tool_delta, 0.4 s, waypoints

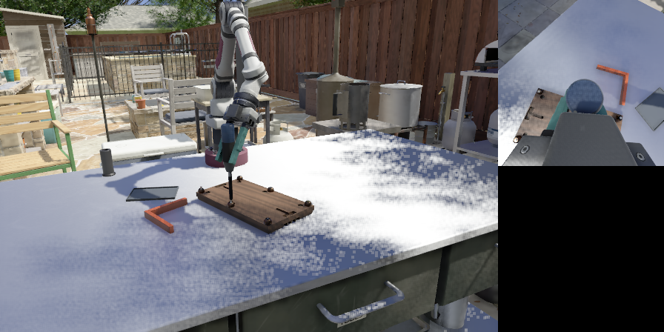R -67 278 916, -33 82 -47, -81 0 58, 34. Camera 444, -1 31 95, 100 3 0

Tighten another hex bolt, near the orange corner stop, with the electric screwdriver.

R499501502500500500466
